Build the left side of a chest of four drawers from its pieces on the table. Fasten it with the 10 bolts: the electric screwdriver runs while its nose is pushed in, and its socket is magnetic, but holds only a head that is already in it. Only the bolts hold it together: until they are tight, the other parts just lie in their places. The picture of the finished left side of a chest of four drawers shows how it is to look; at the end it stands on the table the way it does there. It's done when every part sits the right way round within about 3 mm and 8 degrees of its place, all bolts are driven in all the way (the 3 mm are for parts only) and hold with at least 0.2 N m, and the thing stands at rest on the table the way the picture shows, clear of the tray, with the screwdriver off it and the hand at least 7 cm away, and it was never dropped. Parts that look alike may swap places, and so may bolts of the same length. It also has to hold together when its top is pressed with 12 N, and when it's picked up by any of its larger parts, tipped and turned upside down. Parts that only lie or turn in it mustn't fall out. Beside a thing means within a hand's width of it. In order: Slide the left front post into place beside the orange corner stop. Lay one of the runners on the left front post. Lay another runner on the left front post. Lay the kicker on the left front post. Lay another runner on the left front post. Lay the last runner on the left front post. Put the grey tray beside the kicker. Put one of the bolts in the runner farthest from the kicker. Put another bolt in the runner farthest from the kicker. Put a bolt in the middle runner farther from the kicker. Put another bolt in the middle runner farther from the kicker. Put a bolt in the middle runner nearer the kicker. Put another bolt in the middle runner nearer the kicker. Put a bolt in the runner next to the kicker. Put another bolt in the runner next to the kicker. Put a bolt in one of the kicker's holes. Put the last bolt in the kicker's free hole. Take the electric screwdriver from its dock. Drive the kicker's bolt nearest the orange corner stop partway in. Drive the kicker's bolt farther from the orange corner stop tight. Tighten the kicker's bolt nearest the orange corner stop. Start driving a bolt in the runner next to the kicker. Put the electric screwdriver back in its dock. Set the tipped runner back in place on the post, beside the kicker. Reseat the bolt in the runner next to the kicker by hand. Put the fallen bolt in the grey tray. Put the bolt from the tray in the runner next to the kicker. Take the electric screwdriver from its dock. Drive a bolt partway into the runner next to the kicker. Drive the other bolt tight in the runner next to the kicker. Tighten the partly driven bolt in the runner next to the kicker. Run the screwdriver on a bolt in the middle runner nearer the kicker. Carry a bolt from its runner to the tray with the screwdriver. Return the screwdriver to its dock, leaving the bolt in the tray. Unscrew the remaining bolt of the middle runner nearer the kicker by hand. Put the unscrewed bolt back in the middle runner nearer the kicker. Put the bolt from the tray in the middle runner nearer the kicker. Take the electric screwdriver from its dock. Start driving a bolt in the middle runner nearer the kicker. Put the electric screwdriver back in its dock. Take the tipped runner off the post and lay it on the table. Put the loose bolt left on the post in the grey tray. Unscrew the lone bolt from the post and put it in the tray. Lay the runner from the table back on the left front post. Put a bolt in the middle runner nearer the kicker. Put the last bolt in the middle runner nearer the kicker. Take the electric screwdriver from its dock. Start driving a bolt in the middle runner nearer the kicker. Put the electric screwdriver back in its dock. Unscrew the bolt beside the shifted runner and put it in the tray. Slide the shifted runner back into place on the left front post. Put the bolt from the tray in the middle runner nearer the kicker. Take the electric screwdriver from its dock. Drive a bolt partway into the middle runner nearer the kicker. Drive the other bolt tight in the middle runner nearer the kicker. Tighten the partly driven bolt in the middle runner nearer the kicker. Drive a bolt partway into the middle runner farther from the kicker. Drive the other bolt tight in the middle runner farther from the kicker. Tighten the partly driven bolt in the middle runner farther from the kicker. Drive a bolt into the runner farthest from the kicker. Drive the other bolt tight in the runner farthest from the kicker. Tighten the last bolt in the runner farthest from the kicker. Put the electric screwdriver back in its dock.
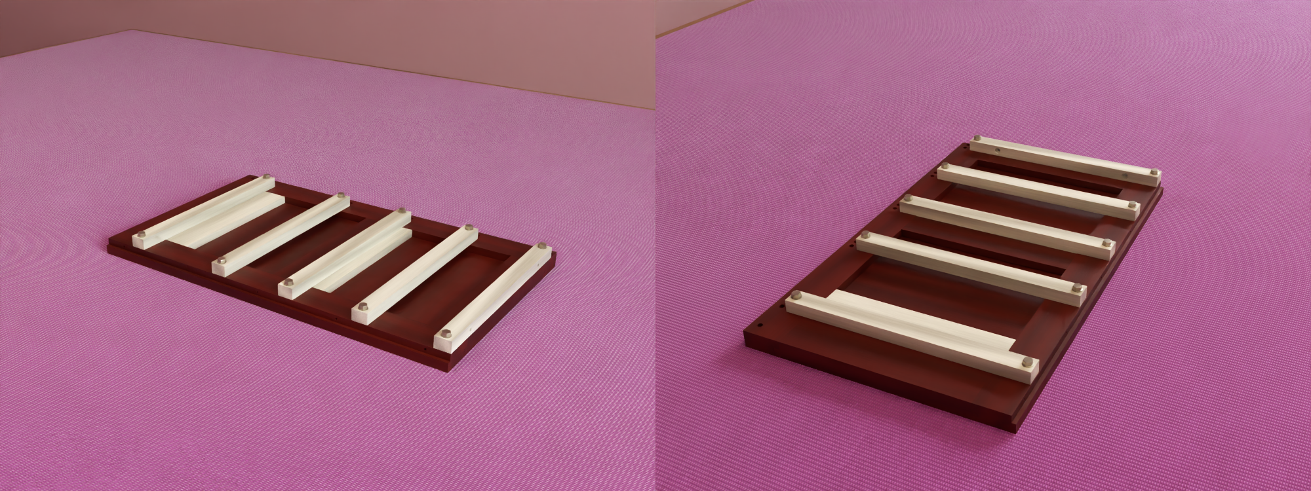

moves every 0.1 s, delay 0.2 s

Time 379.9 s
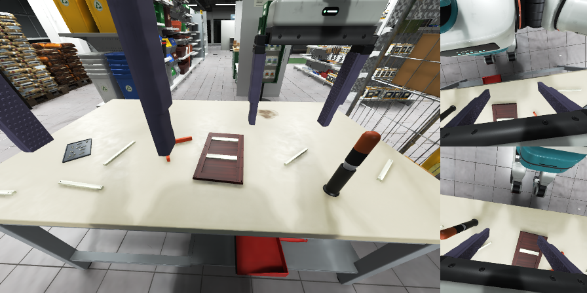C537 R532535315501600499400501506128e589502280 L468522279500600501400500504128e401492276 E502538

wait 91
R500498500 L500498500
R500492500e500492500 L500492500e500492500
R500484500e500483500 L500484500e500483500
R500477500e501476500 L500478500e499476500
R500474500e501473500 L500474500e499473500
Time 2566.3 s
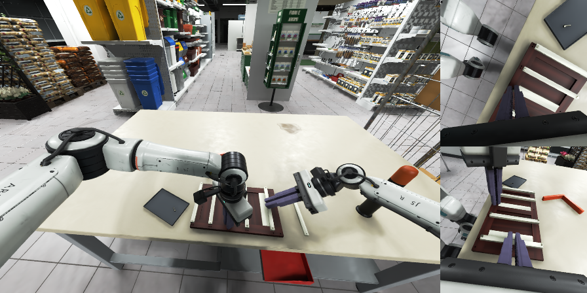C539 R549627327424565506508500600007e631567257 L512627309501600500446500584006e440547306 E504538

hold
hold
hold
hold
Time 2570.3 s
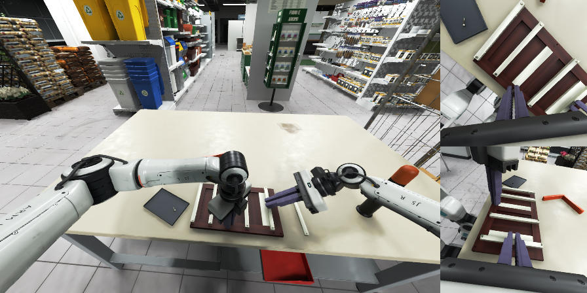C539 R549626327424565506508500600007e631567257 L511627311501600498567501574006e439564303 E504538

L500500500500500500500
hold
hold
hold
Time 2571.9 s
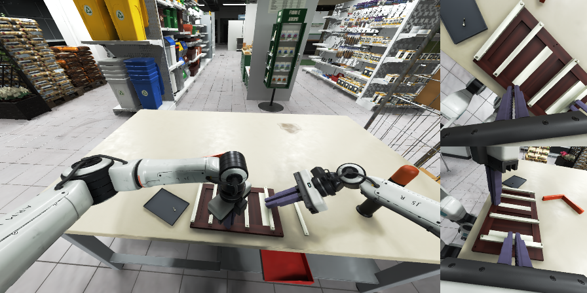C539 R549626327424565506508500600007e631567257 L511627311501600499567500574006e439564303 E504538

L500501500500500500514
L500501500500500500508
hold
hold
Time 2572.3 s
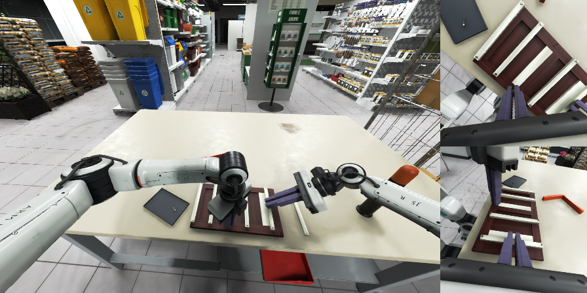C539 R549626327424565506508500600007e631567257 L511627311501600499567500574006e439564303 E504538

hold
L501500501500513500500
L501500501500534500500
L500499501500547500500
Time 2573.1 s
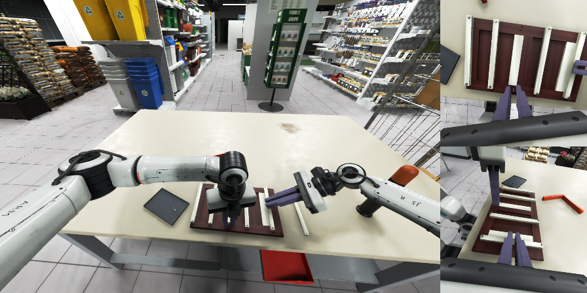C539 R549626327424565506508500600007e631567257 L512627312500600499599500512014e438560304 E504538

L500500501500550500500
L500501500500551500500
L500500501500551500500
L500500500500550500500
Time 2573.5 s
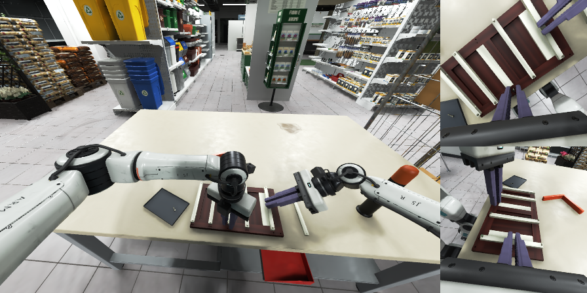C539 R549626327424565506508500600007e631567257 L513627312499600499580500440014e438557304 E504538

L500500500499550500500
L501500501500551500500
L501500501500551500500
L500501500500551500500
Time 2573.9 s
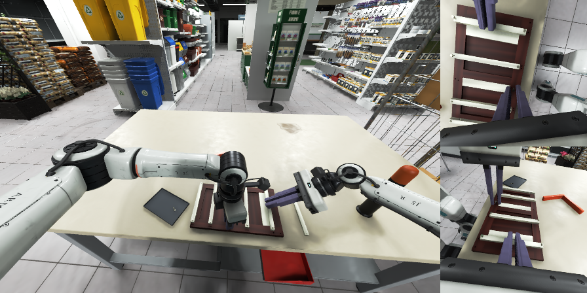C539 R549626327424565506508500600007e631567257 L514626311499600500516500401014e438554305 E504538

L500501500500550500500
L500500500500550500500
L501500500500551500500
L500500501500551500500
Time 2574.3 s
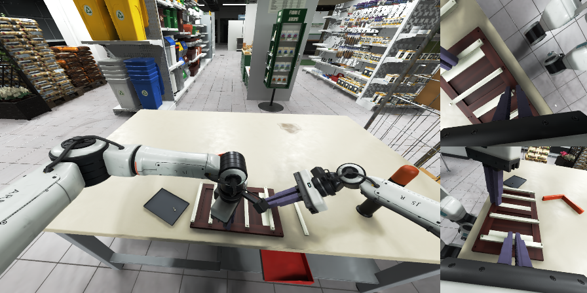C539 R549626327424565506508500600007e631567257 L515627310499600501443501418014e439552306 E504538

L500500500500551501500
L500500500500550501500
L501501500499550500500
L500501501499551500500
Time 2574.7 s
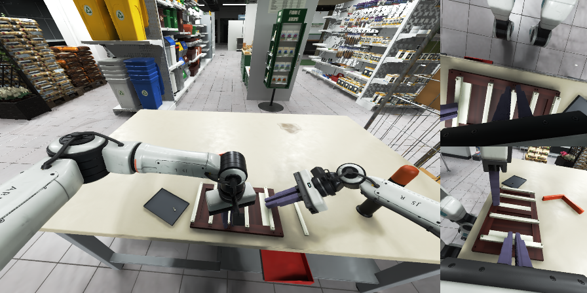C539 R549626327424565506508500600007e631567257 L514627309500600502402500480014e439550306 E504538

L500500501500551500500
L500500501500550500500
L500500500500550500500
L500500500500537500500
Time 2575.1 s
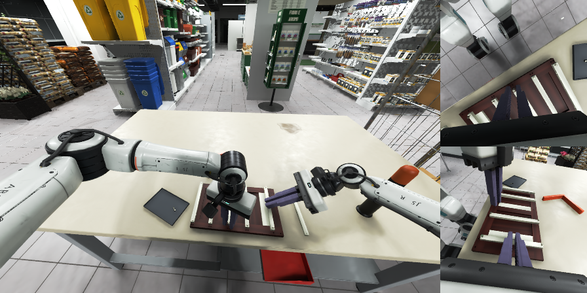C539 R549626327424565506508500600007e631567257 L513627308501600500416501554014e439548306 E504538

L500501500500517500500
hold
hold
L500500501500500500486
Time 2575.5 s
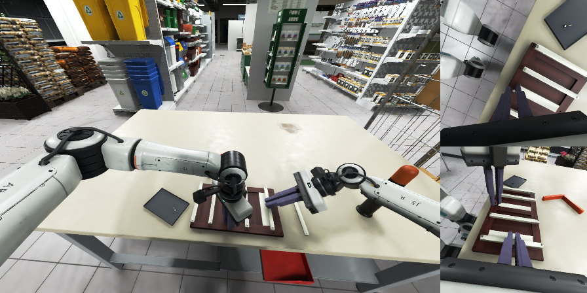C539 R549626327424565506508500600007e631567257 L512627309502600500446501584014e439547306 E504538

hold
hold
hold
hold
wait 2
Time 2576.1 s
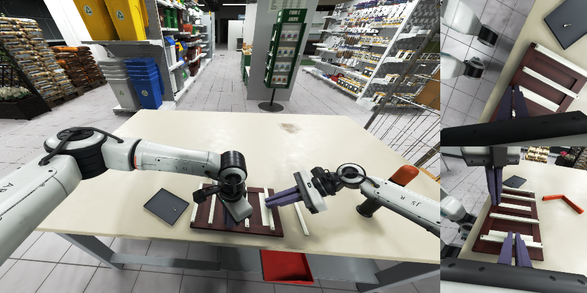C539 R549626327424565506508500600007e631567257 L512627309502600500446501584006e439547306 E504538

hold
hold
hold
hold
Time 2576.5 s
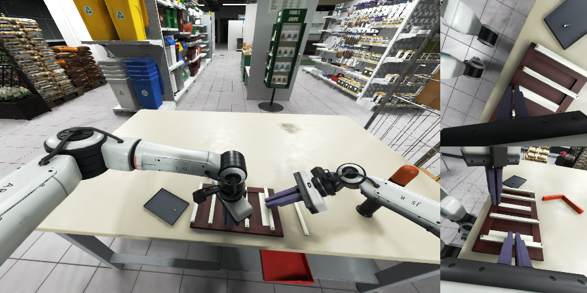C539 R549626327424565506508500600007e631567257 L512627309502600500446501584006e439547306 E504538

hold
hold
hold
L500501500500497500500
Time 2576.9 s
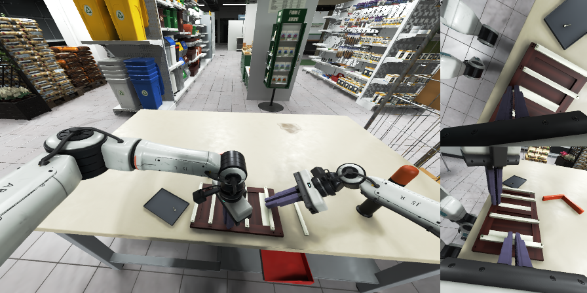C539 R549626327424565506508500600007e631567257 L512627309502600500446501584006e439547306 E504538

L500501500500481500500
L500501501500461500500
L500500501500451500500
L500500501500450500500
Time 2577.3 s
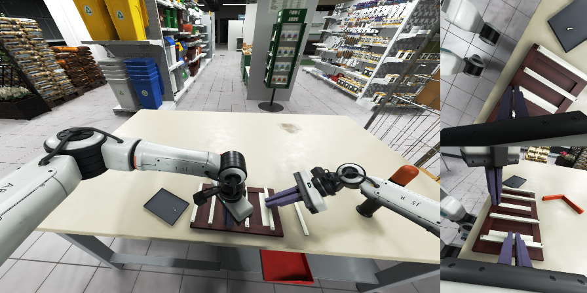C539 R549626327424565506508500600007e631567257 L512627309502600500436501577006e439547306 E504538

L500500501500450500500
L500501501500449500500
L501501500500449500500
L500500500500450500500
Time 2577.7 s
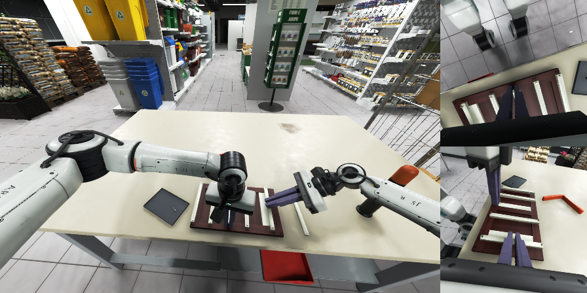C539 R549626327424565506508500600007e631567257 L514627309501600501401501514006e439549306 E504538

L500500500499450500500e500501500
L500500500499449500500
L500500500500449500500
L500500500500450500500
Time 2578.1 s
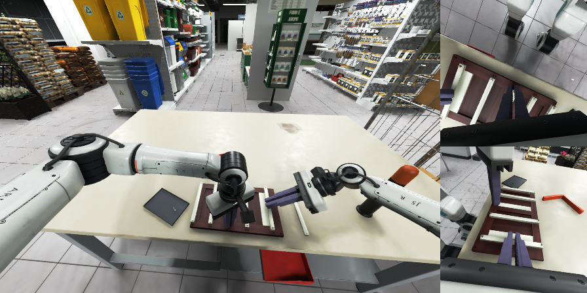C539 R549626327424565506508500600007e631567257 L515627309499600501419500441006e439551306 E504538

L500500500500450500500
L500500500500449500500
L500500500500449500500
L500500500500449500500
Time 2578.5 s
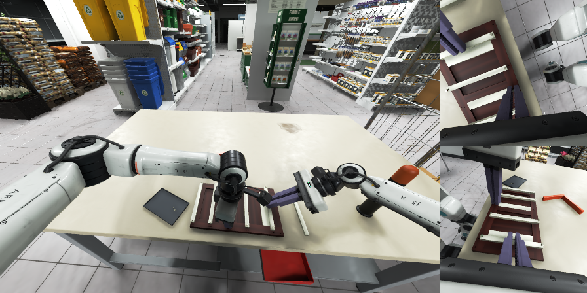C539 R549626327424565506508500600007e631567257 L515626311499600500482500402006e439552305 E504538

L500500500500449500500
L500500500500450500500
L500500500500450500500
L500500500500449500500
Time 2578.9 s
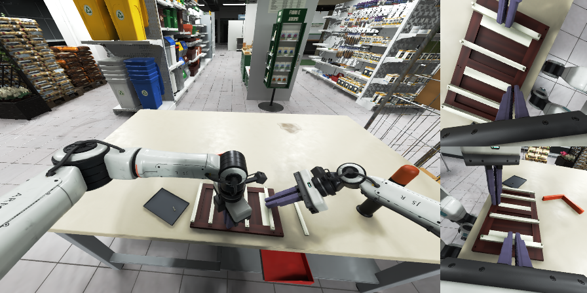C539 R549626327424565506508500600007e631567257 L514626312499600499556500417006e438555305 E504538

L500500500500449500500
L500500500499450500500
L500500500499450500500
L500500500500449500500
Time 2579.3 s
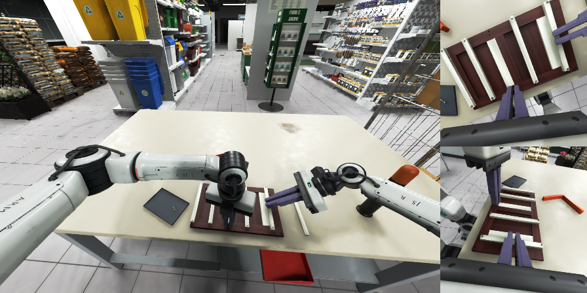C539 R549626327424565506508500600007e631567257 L513626312500600499598500479006e438558304 E504538

L500500500500449501500
L500500500500452501500
L500500500500469500500
L500500501500488500500
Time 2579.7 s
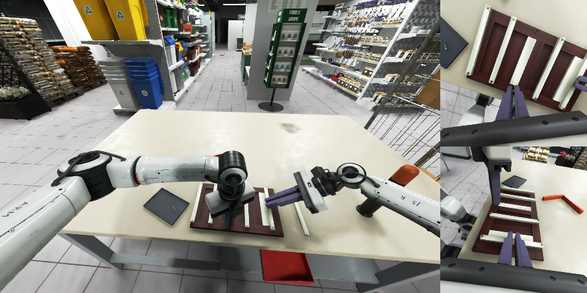C539 R549626327424565506508500600007e631567257 L511626311501600499585500552006e438562303 E504538

hold
hold
hold
hold
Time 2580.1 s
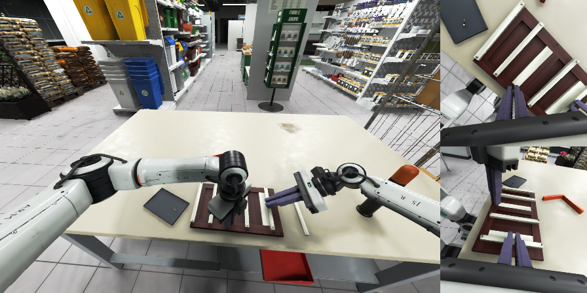C539 R549626327424565506508500600007e631567257 L511626311501600499567501574006e438563303 E504538

hold
hold
hold
hold
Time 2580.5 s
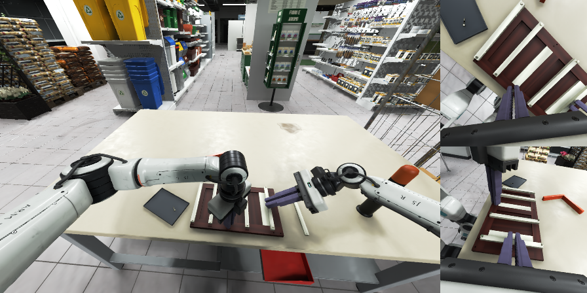C539 R549626327424565506508500600007e631567257 L511626311501600499567501574006e438563303 E504538

hold
hold
hold
hold
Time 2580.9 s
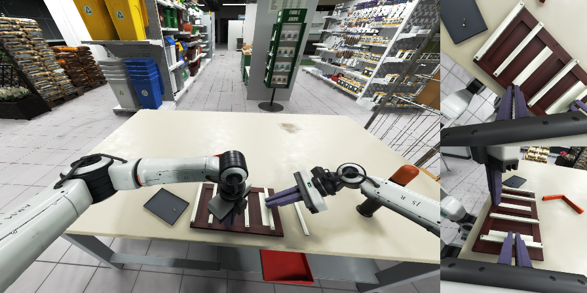C539 R549626327424565506508500600007e631567257 L511626311501600499567501574006e438563303 E504538

hold
hold
hold
hold
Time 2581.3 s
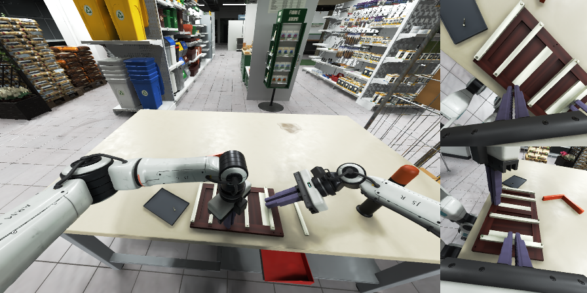C539 R549626327424565506508500600007e631567257 L511626311501600499567501574006e438563303 E504538

hold
hold
hold
hold
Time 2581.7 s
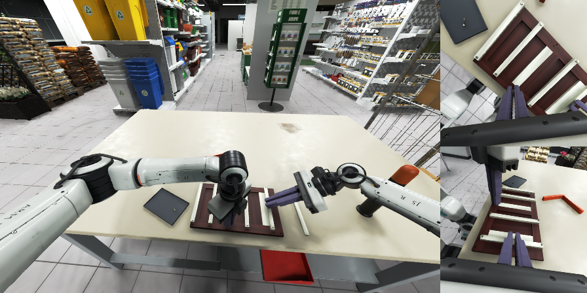C539 R549626327424565506508500600007e631567257 L511626311501600499567501574006e438563303 E504538

L500501500
L500501500500500500514
L500501500500500500508
hold
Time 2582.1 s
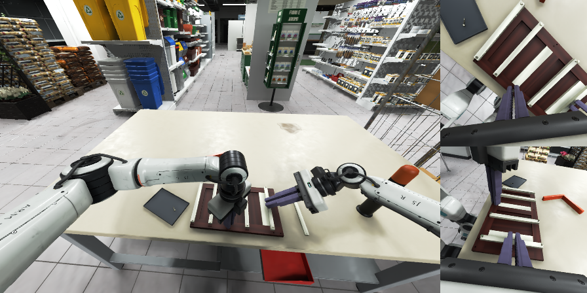C539 R549626327424565506508500600007e631567257 L511626311501600499567500574006e438563303 E504538

hold
hold
hold
L501500500500505500500
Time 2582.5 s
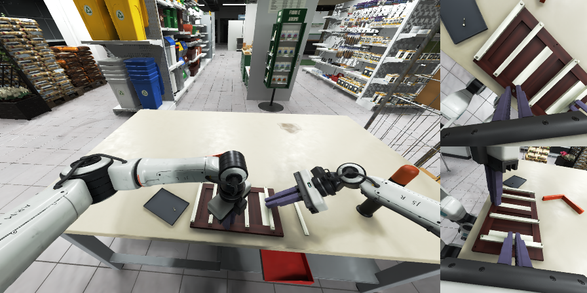C539 R549626327424565506508500600007e631567257 L511626311501600499567500574014e438563303 E504538

L501500500500523500500
L501500501500542500500
L500500501500549500500
L500500500500550500500
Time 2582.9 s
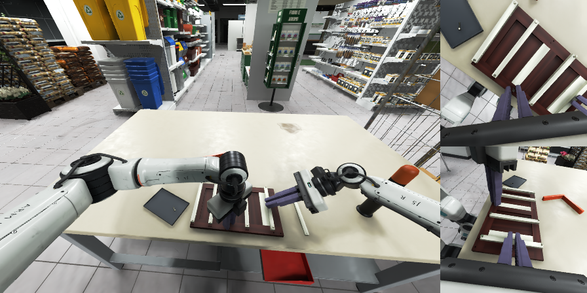C539 R549626327424565506508500600007e631567257 L512626311501600499578500563014e438562303 E504538

L500500500500551500500
L500500501500551500500
L500500501500551500500
L500501500500550500500
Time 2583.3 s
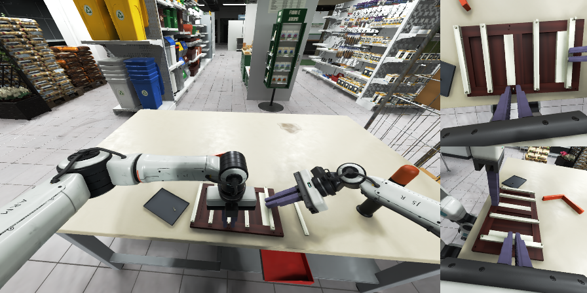C539 R549626327424565506508500600007e631567257 L512626312500600499600500493014e438559304 E504538

L500500500500550500500
L500500500499551500500
L500500500499551500500
L501500501500550500500
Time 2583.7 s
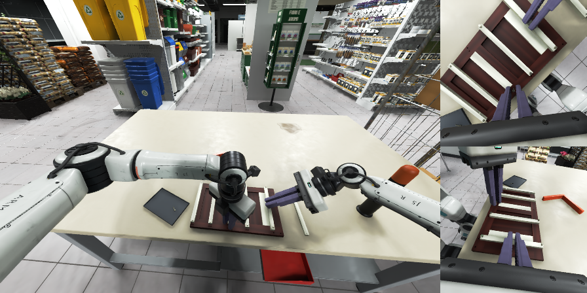C539 R549626327424565506508500600007e631567257 L514626312499600500567500426014e438556305 E504538

L501500501500550500500
L500501500500551500500
L500500500500551500500
L500500501500551500500
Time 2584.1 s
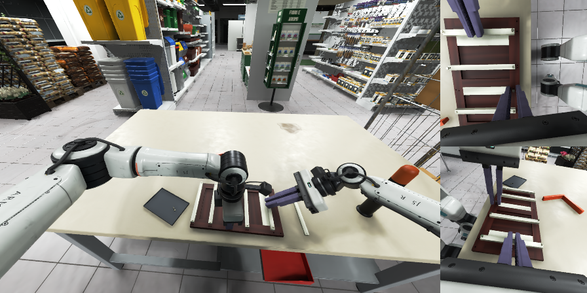C539 R549626327424565506508500600007e631567257 L515626311499600500497500400014e439553305 E504538

L500500501500551500500
L500500500500550500500
L500500500500550500500
L500501500500551500500
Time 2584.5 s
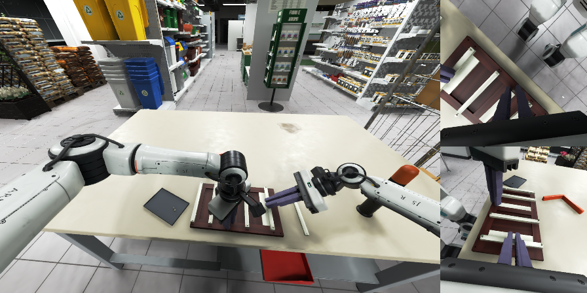C539 R549626327424565506508500600007e631567257 L515626310500600501428500430014e439551306 E504538

L500501500500551500500
L500500501500550501500
L500500501500550501500
L501500500500551500500
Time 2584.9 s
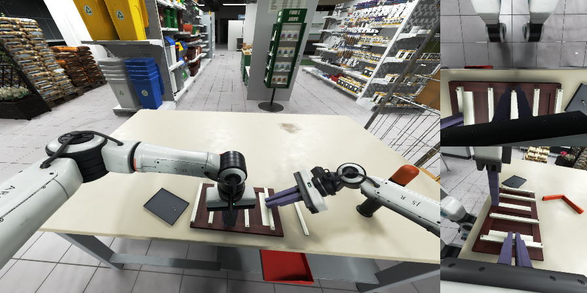C539 R549626327424565506508500600007e631567257 L514626308501600501400501499014e439549306 E504538

L500501500500551500500
L500501501500546500500
L500500501500527500500
L500500500500509500500
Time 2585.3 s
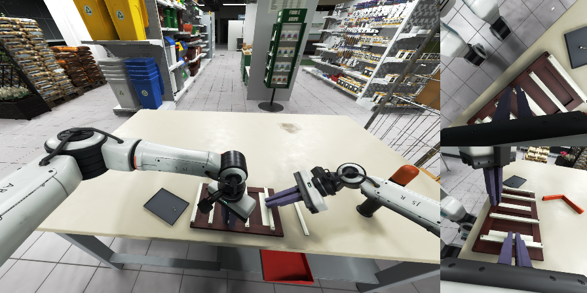C539 R549626327424565506508500600007e631567257 L513626308501600501427500569014e439547306 E504538

L500501500
hold
L501500501500499500486
hold
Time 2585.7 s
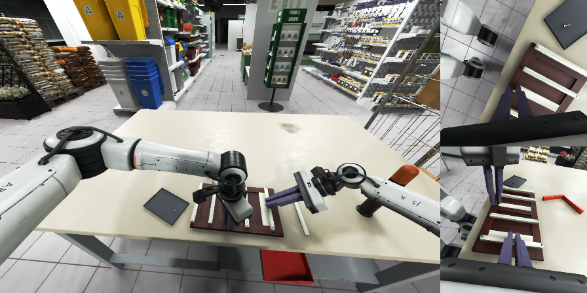C539 R549626327424565506508500600007e631567257 L512626308502600500447501585014e439547306 E504538

hold
hold
L500501500
L500501500
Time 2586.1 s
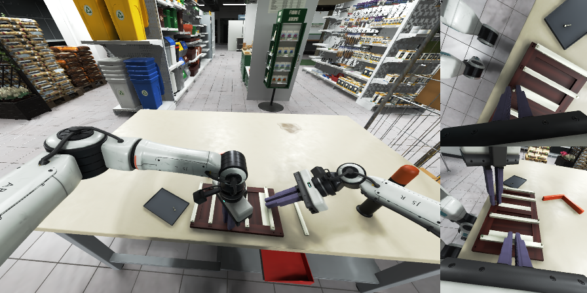C539 R549626327424565506508500600007e631567257 L512626309502600500446501584014e439547306 E504538

hold
hold
hold
hold
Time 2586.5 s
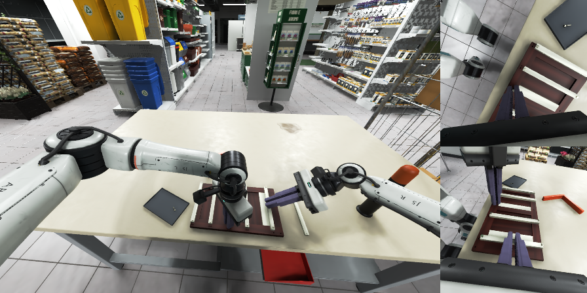C539 R549626327424565506508500600007e631567257 L512626309502600501446500584006e439547306 E504538

hold
hold
hold
hold
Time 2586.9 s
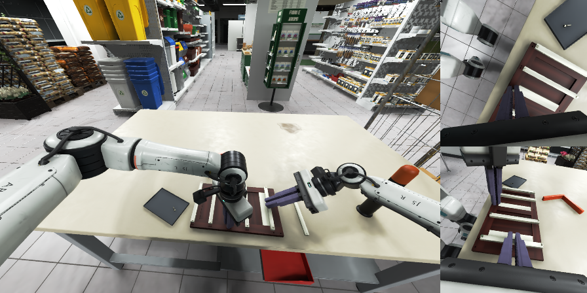C539 R549626327424565506508500600007e631567257 L512626309502600501446500584006e439547306 E504538

L500501500499498500500
L500501500499481500500
L500501500500461500500
L500501500500452500500
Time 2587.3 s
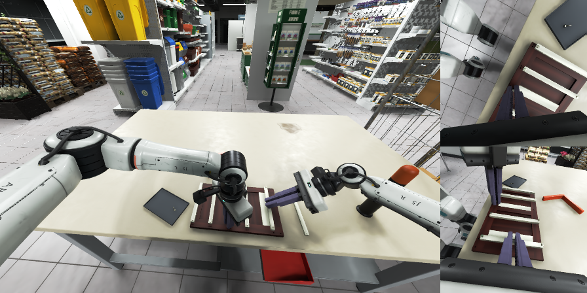C539 R549626327424565506508500600007e631567257 L512626309502600500445501583006e439547306 E504538

L500501500499450500500
L500501500499449500500
L500501500500449500500e501501500
L500501500500450500500
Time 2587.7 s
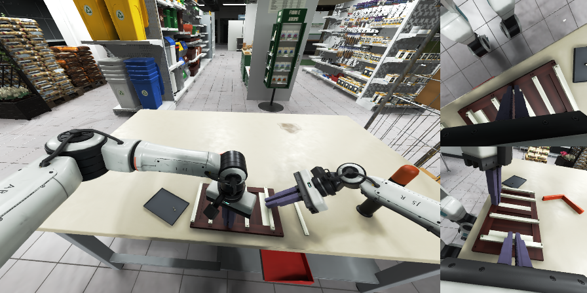C539 R549626327424565506508500600007e631567257 L513626309501600501405501532006e439548306 E504538

L501501500499450500500
L501501500499449500500
L501501500500449500500
L501501500500450499500
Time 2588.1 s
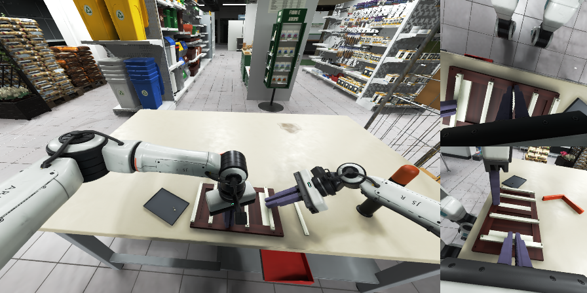C539 R549626327424565506508500600007e631567257 L514626309500600501409500458006e439549306 E504538

L501501500500450499500
L501501500500449499500
L501500500500449500500
L501500500500449500500
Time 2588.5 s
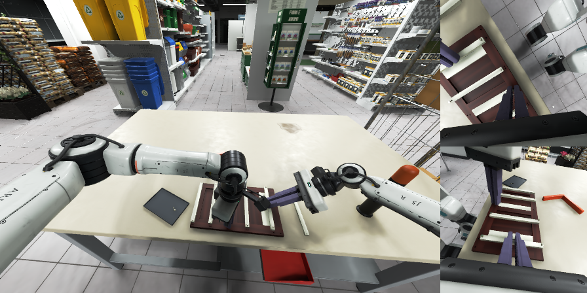C539 R549626327424565506508500600007e631567257 L515626310499600501464500407006e439551306 E504538

L501500500500450499500
L501500500500450499500
L501500500500449499500
L501500500500449500500
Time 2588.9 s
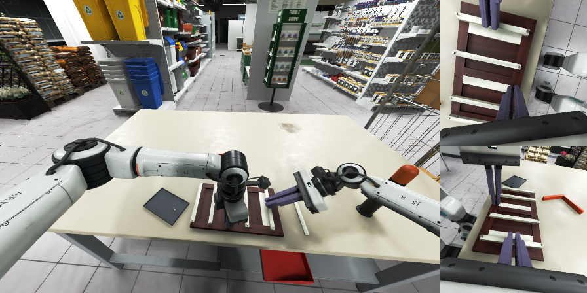C539 R549626327424565506508500600007e631567257 L514626311498600500539500408006e439554305 E504538

L501500500500449500500
L501500501500450500500
L501500501500450499500
L501500501500449499500
